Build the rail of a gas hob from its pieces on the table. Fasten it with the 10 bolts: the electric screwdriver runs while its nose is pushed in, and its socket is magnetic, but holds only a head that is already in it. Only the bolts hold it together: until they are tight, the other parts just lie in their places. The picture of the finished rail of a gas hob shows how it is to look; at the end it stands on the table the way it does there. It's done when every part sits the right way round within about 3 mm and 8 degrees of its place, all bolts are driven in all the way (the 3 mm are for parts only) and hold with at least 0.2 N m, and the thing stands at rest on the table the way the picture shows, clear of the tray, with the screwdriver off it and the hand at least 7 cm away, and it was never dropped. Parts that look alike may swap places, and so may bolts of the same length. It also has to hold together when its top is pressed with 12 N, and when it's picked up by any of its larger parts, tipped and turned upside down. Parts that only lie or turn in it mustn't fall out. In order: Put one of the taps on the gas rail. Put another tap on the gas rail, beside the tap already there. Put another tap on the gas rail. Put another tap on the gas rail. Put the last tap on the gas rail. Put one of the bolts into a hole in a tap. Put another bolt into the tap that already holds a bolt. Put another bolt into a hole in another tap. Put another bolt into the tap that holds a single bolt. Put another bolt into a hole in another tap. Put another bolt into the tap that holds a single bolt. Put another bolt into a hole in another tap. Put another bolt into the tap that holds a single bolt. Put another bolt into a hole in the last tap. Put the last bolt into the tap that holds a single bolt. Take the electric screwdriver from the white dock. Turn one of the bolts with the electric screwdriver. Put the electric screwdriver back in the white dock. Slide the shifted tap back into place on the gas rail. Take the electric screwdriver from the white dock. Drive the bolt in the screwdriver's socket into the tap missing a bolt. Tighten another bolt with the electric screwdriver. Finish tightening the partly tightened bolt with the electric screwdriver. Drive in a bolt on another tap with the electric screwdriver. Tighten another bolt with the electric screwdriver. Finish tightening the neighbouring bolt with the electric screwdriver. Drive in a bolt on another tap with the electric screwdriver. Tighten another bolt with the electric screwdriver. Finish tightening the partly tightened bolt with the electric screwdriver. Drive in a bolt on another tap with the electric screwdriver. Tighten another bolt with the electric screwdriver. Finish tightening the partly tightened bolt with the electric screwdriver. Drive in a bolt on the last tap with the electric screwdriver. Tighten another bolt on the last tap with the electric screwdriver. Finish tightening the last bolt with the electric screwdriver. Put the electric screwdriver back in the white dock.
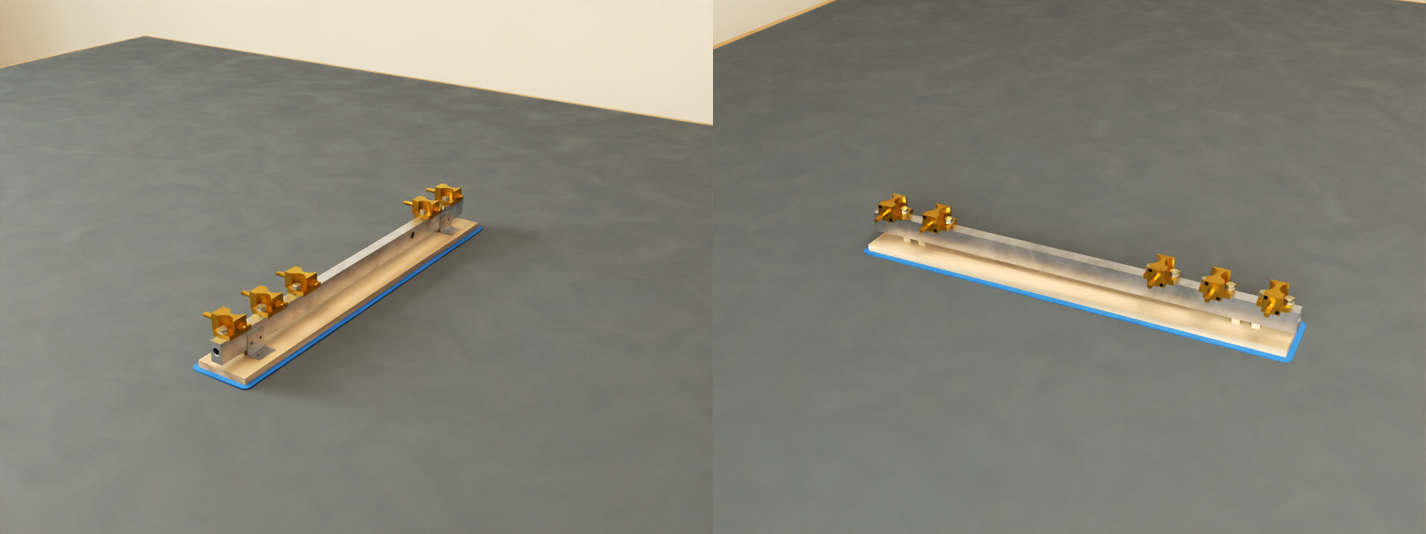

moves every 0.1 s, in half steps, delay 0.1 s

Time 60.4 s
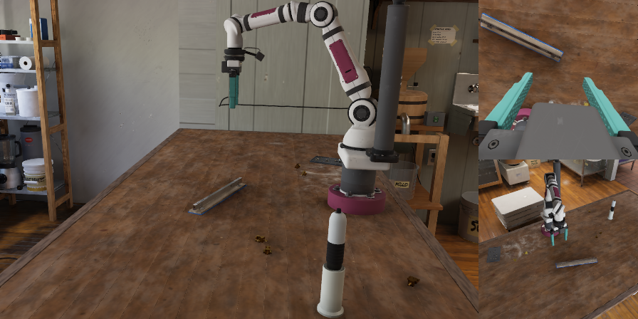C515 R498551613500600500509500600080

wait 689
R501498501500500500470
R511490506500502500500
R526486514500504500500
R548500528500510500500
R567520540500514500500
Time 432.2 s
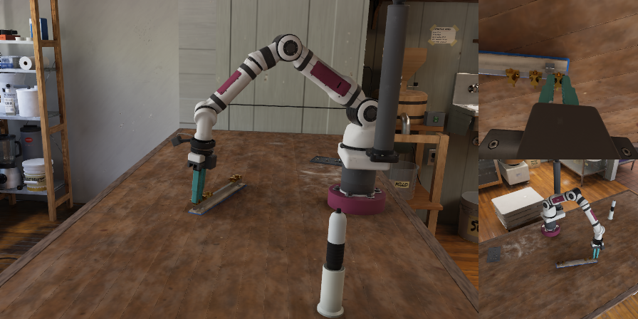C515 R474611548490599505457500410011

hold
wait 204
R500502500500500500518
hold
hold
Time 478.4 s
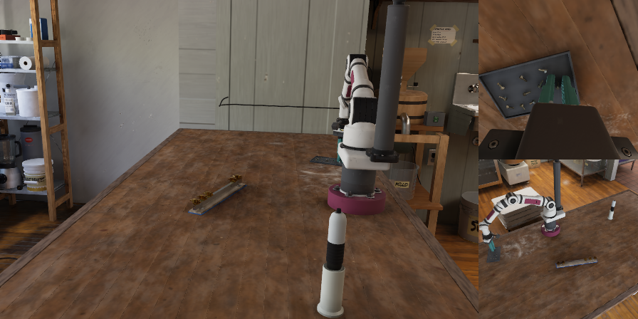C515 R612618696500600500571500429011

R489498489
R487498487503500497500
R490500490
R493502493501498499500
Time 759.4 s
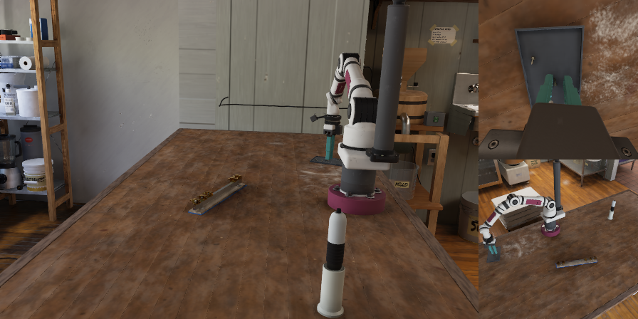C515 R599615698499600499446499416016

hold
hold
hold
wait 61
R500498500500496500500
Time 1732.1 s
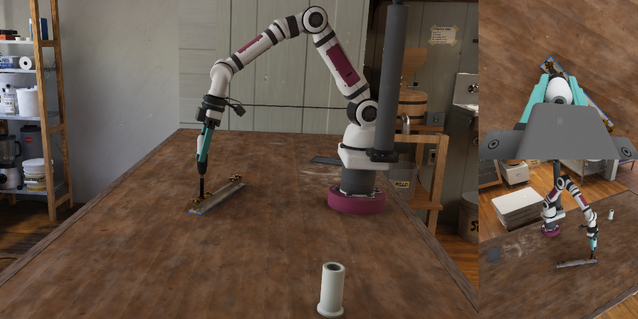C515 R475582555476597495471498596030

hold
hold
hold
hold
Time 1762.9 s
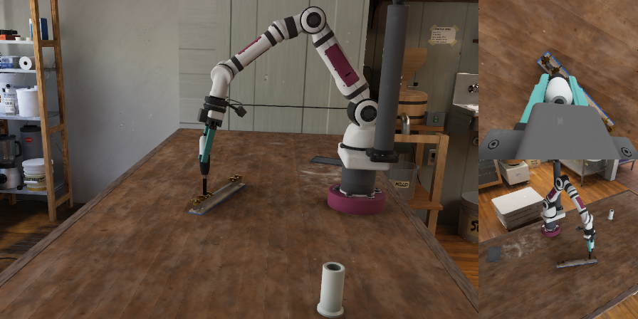C515 R477583559478597491471502596029

hold
R500506500
R500508500
hold
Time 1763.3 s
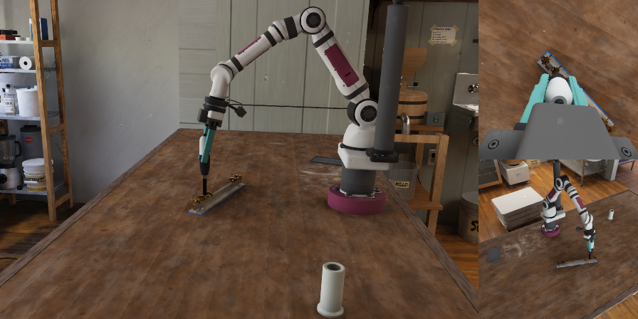C515 R477583559478597491471503596029

hold
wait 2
R499508501
hold
hold
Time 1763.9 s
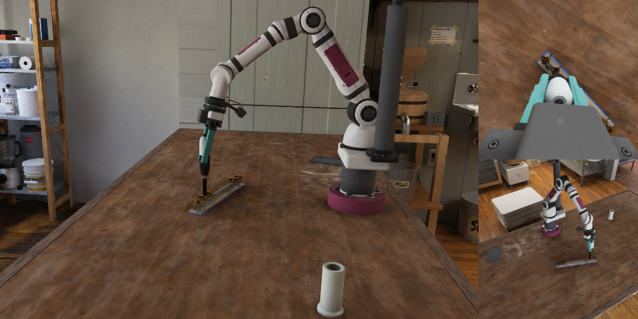C515 R477584559478597490471503596029

hold
hold
R500508500
hold
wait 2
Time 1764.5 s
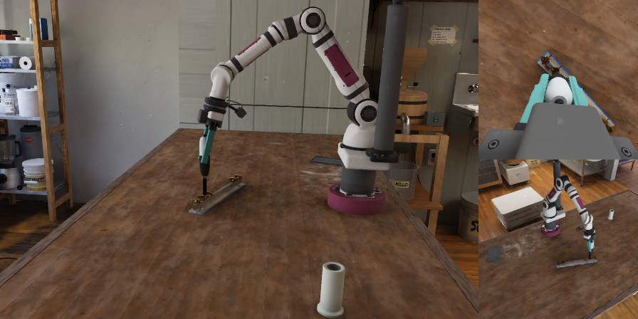C515 R477584559478597491471503596029

hold
hold
R499508501
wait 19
R500506500
R499502499
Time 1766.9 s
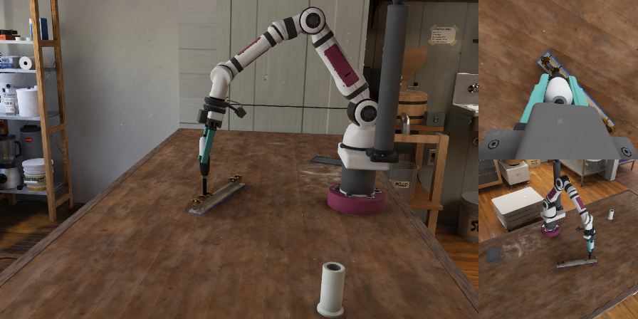C515 R477584559478597490471503596029

R499500499
R500500500
R500502500499498501500
R500502500499494501500
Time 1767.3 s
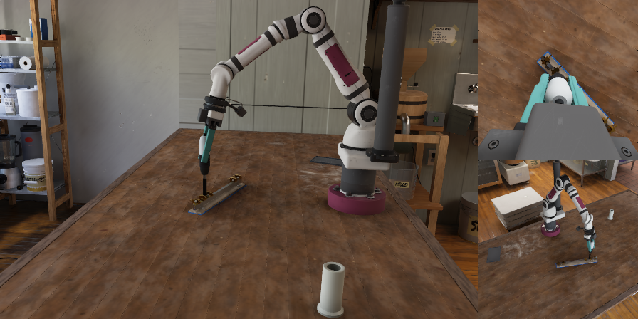C515 R477583559478597491471502596029

R500500500500494500500
R500498500
R500496500
R499490499
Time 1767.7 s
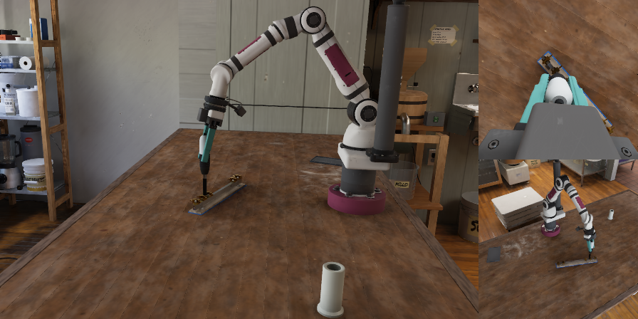C515 R477583559478597490468502595029

R499486499
hold
hold
hold
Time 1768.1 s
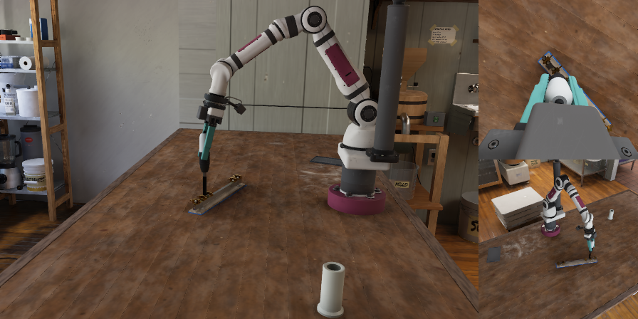C515 R477581559478597490468502595029

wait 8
R499498501500500503500
hold
hold
hold
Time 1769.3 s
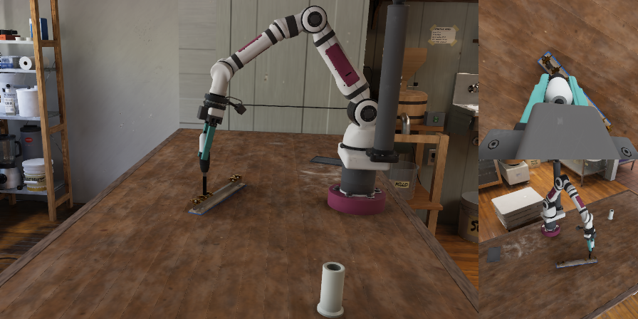C515 R477581559478597490468502595029

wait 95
R499498499
R497492492
R493482482501498501500
R488482466
R485490455503496503500
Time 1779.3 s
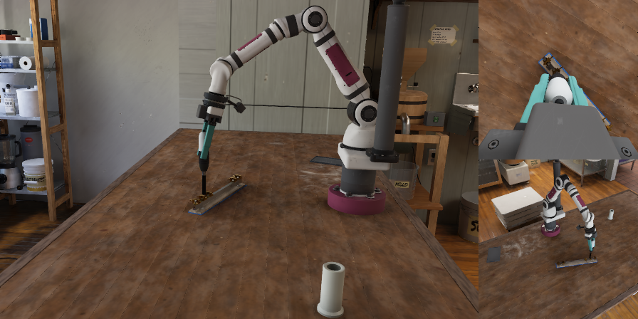C515 R476580557477597491467501594029

R484498454503496503500
R484502459503496503500
R488506472
R491508480
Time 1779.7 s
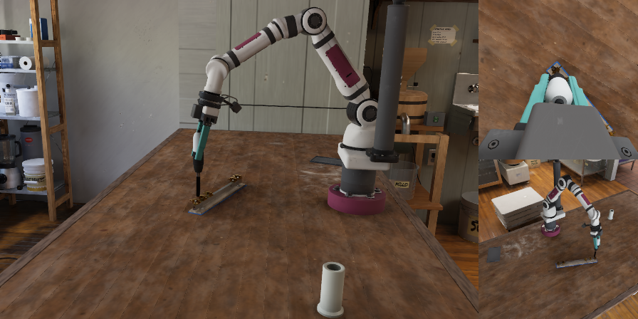C515 R473579548476597493465499594029

hold
hold
R500498500
hold
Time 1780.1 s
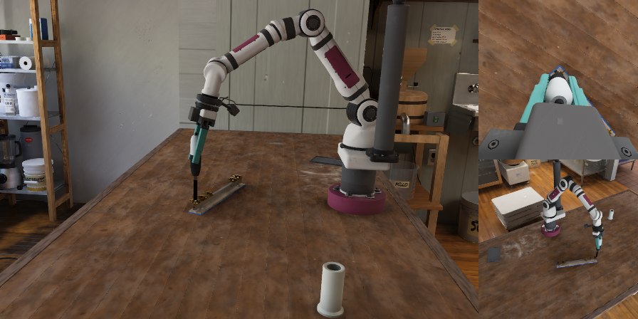C515 R472580546476597493465498594029

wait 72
R500502500
R501506501
R501506501
R501506501
R501506501
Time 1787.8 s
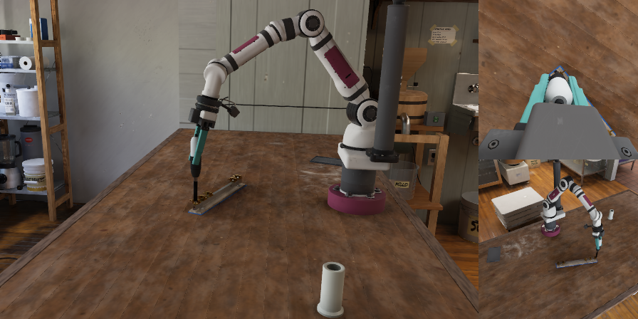C515 R472581546476597493465498594029

R501508501
hold
R500504500
hold
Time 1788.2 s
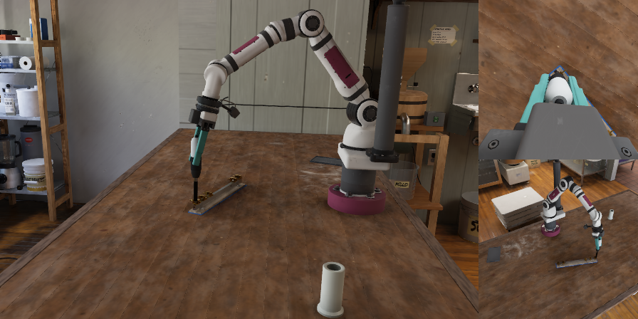C515 R472582546476597492465498594029

hold
hold
hold
hold
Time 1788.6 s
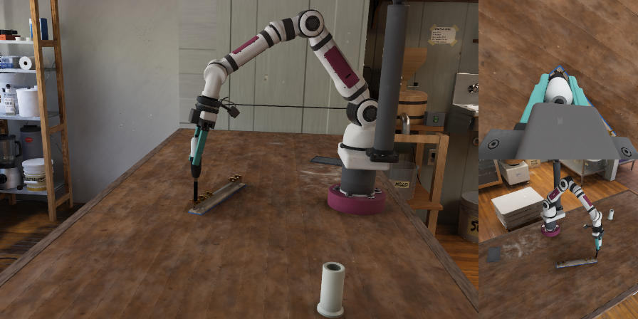C515 R472582546476597493465498594029

hold
hold
hold
hold
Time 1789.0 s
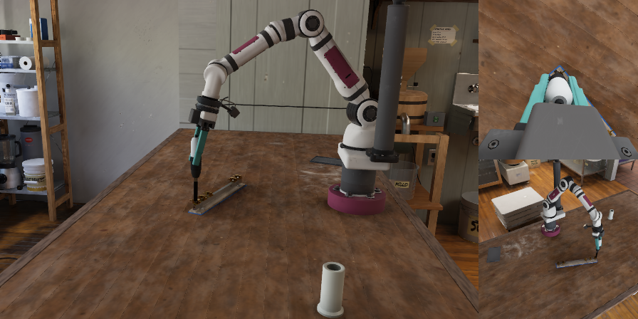C515 R472582546476597493465498594029

hold
hold
hold
hold
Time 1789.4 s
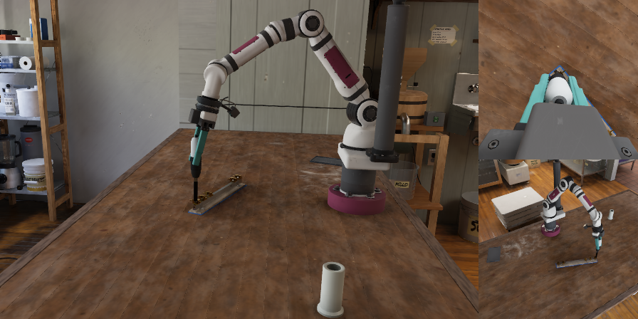C515 R472582546476597493465498594029

hold
R500506500
R500508500
hold
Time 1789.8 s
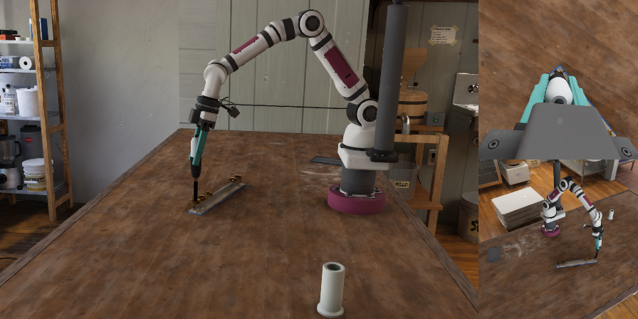C515 R472582546476597493465498594029

hold
R501508499
hold
R500506500
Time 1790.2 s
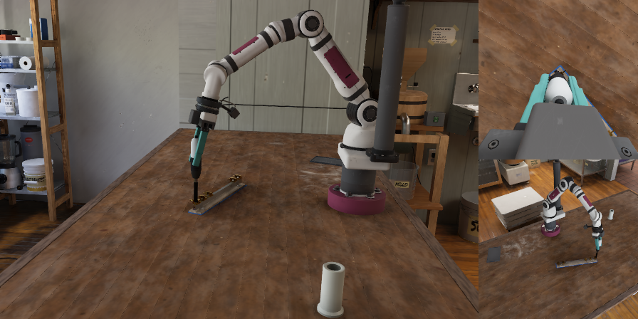C515 R472582546476597492465499594029

R500506500
R500508500
hold
hold
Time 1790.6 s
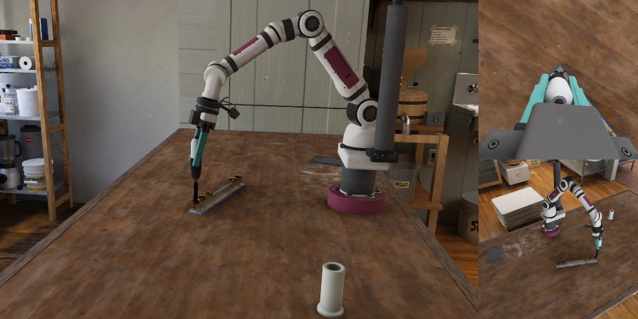C515 R472583546476597493465498594029

hold
hold
hold
hold
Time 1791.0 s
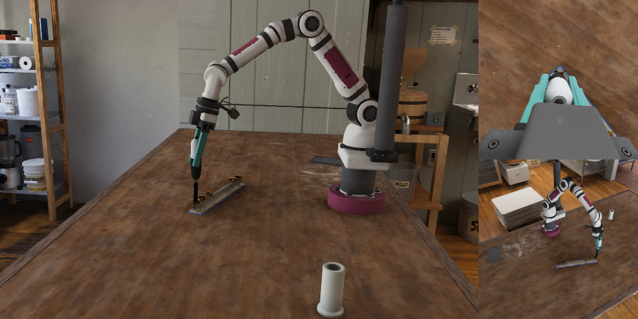C515 R472583546476597493465498593029

R499506499
hold
hold
hold
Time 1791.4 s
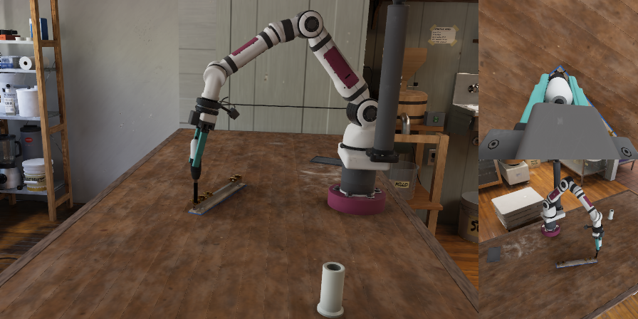C515 R472583546476597493465498594029

hold
hold
hold
hold
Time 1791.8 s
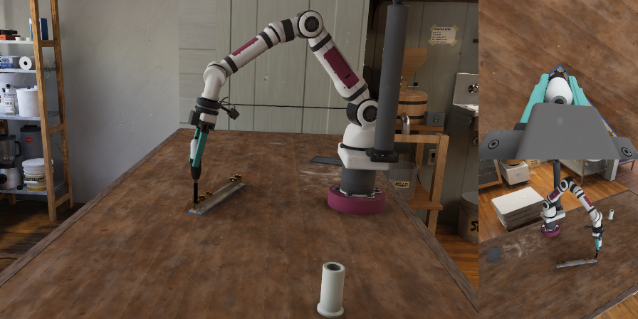C515 R472583546476597493465498594029

hold
hold
R500506500
hold
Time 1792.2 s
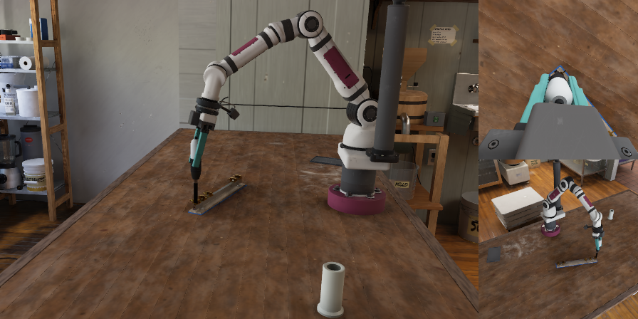C515 R472583546476597493465498594029

R500506500
hold
hold
hold
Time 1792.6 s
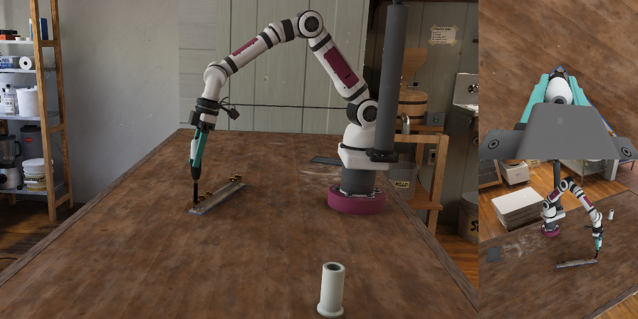C515 R472583546476597493465498593029

hold
hold
hold
hold
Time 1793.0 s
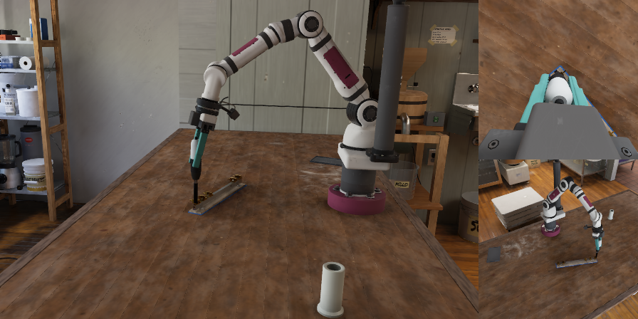C515 R472583546476597493465498593029

hold
hold
hold
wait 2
R500500500
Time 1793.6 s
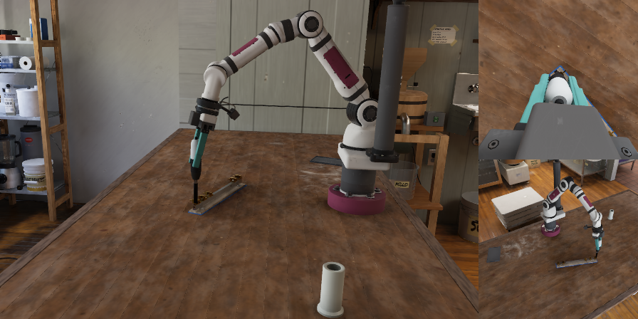C515 R472583546476597493465498594029

R500496500
R500494500
R500490500
R500488500
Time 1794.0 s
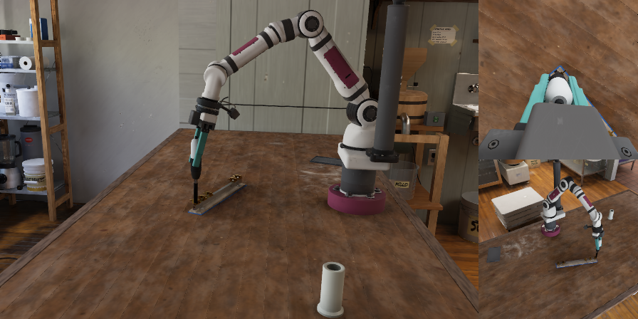C515 R472582546476597493465498594029

R500494500
R500500500
hold
hold
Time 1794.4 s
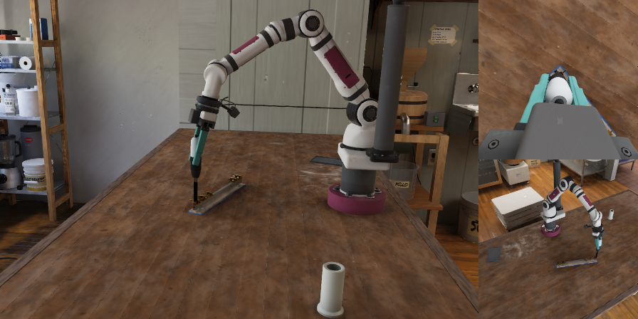C515 R472582546476597493465498594029

hold
hold
hold
hold
hold
hold
hold
hold
hold
hold
R500498500
R500496500
hold
hold
R500498500
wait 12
R500496500
hold
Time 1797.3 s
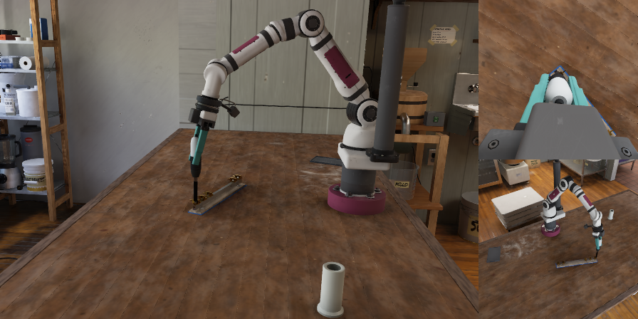C515 R472581546476597493465498594029

hold
R500496500
hold
hold
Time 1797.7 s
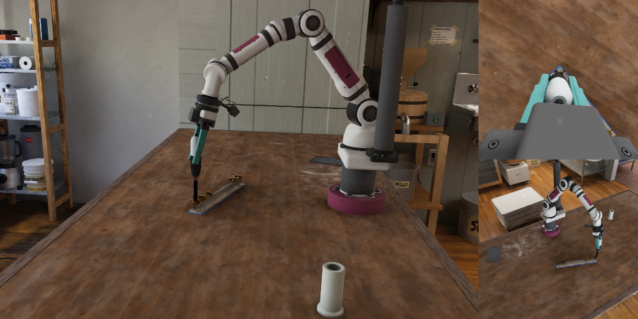C515 R472581546476597493465498594029

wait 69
R500496500
R500488500
R501480501
R501480504499500499500
R500484508
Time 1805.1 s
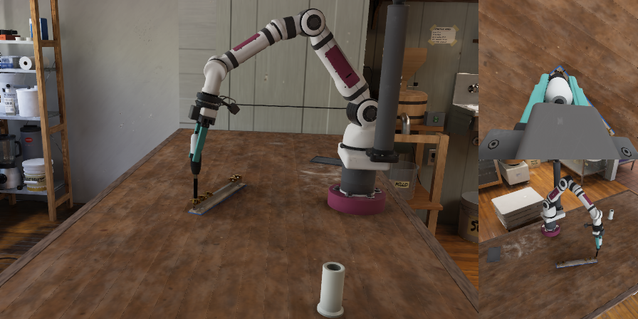C515 R472579546476597493465498593029

R500488514499500499500
R502494516497500500500
R500498514496500499500
R500498511
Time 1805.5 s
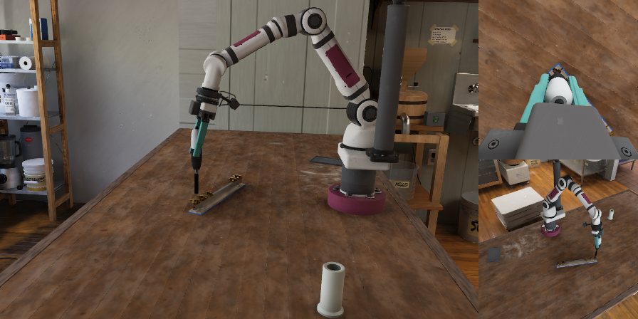C515 R472576549477597490464501593029

R500498508499500499500
hold
hold
hold
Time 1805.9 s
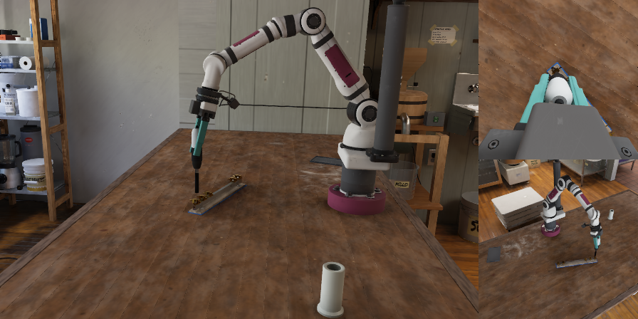C515 R472576550478597489465502593029

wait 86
R503506500
R504512501
R506516503
R503514503
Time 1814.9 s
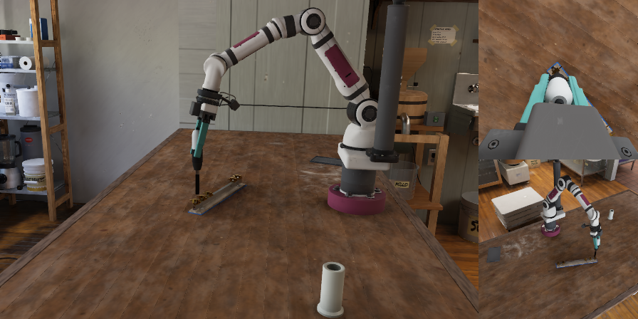C515 R472578550478597489464502593029

R501508501
R501502501
hold
hold
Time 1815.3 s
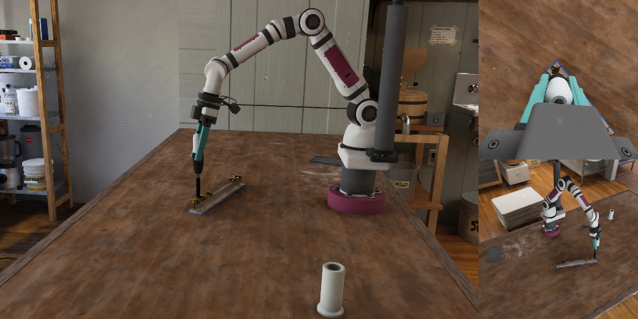C515 R473580551478597489465502593029

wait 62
R500500500
R500504500
R500506500
R501506499
R501504499
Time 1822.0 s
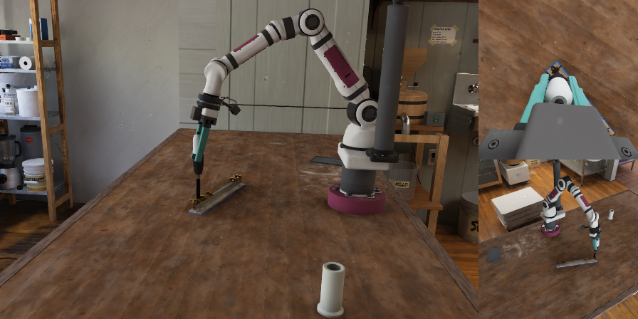C515 R473581551478597489464502593029

R500504500
R500506500
hold
hold
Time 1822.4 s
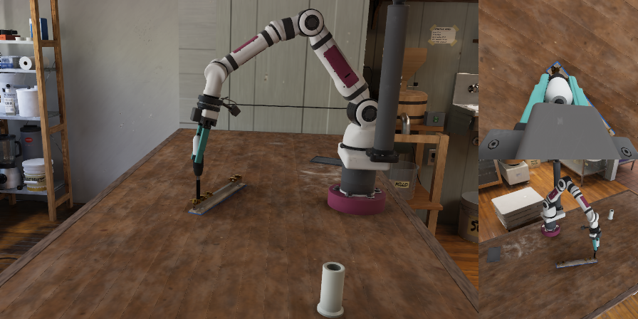C515 R473581551478597489464502593029

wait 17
R501506501
hold
hold
R501506499
hold
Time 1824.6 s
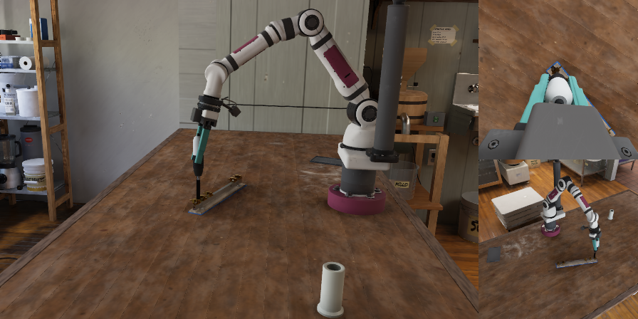C515 R473582551477597489464502593029

hold
R501508501
hold
R500504500
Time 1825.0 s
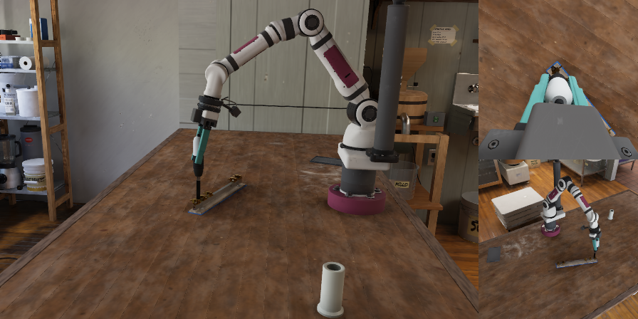C515 R473582551477597489464502593029

hold
R500506500
hold
hold
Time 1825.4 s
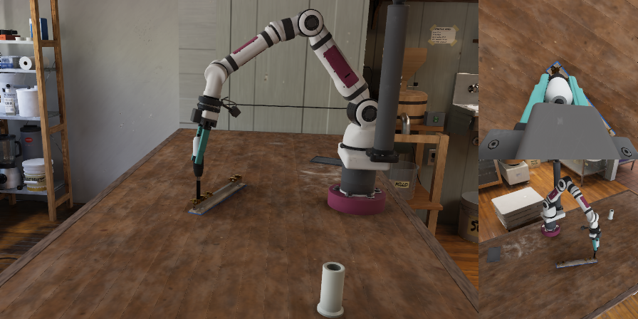C515 R473582551478597489464502593029

hold
hold
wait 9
R501506499
R501508499
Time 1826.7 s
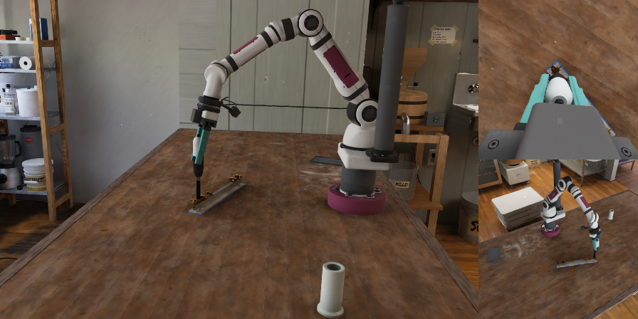C515 R473582551478597489464502593029

hold
hold
hold
hold
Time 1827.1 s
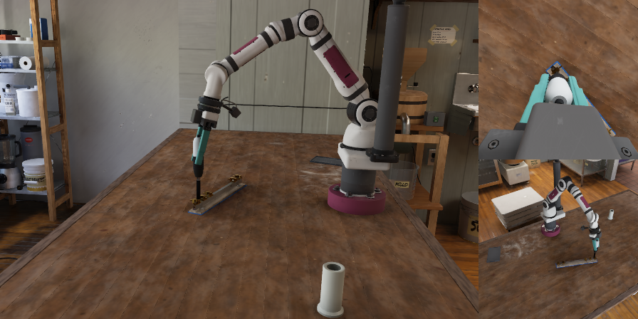C515 R473583551477597490465502593029

hold
R501508501
hold
hold
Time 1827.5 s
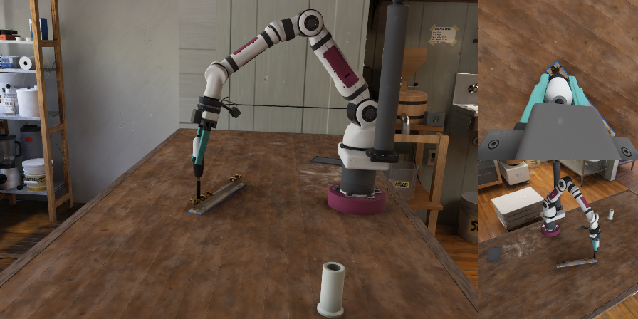C515 R473583551477597489464502593029

hold
hold
hold
R500508500
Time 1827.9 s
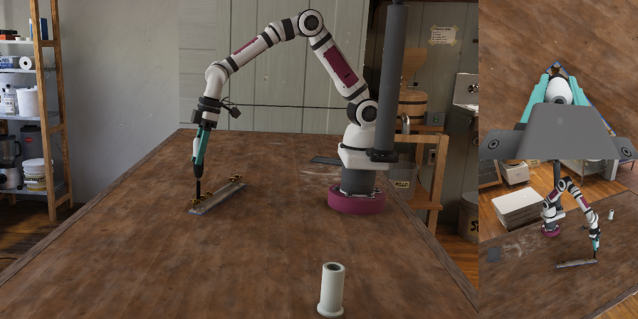C515 R473583551477597489464502593029

hold
hold
hold
hold
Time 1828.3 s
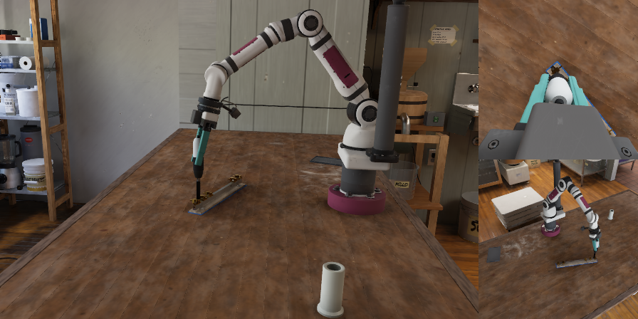C515 R473583551478597489464502593029

hold
hold
hold
hold
